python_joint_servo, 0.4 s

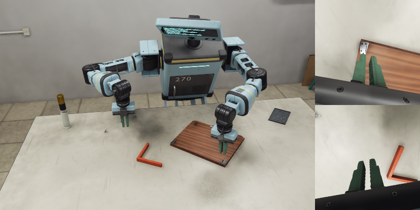R joints 105 77 -69 117 89 -96 -140, 431 -399 133, 0 0 -100, 1 100 0, 11. L joints 122 8 -101 59 -86 82 12, 630 59 79, 3 3 -100, -62 -78 -4, 9. Torso joints 356. Base. Camera 1675 -310 995, -85 5 -52, 8 100 -3
right.servo_j([1.826, 1.343, -1.209, 2.041, 1.554, -1.675, -2.448])
right.gripper.move(0.011)
left.servo_j([2.129, 0.137, -1.759, 1.027, -1.499, 1.430, 0.209])
left.gripper.move(0.009)
torso.move(0.356)
base.move(0.000, 0.000, 0.000)

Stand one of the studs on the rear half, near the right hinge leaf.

right.servo_j([1.821, 1.360, -1.207, 2.050, 1.556, -1.670, -2.406])
right.gripper.move(0.015)
